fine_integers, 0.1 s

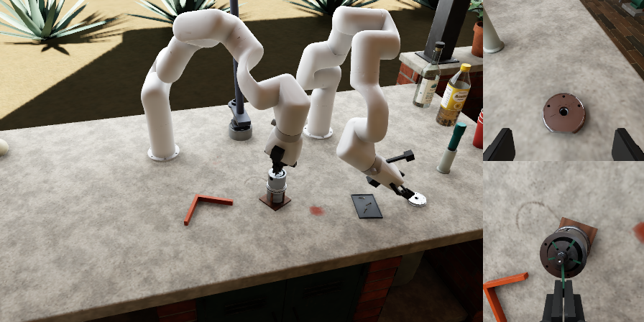R 458 9 175, -24 -5 -97, 67 71 -20, 1. L 529 434 72, 19 80 -57, 97 -23 0, 89. Camera 1367 -335 930, -77 19 -61, 24 97 0
45760,876,17520,-11013,-27153,2064,139,52900,43445,7168,-18551,-14722,-9675,8856

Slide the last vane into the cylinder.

45676,572,17539,-11115,-27515,1331,0,52897,43468,7202,-18552,-14720,-9674,8856
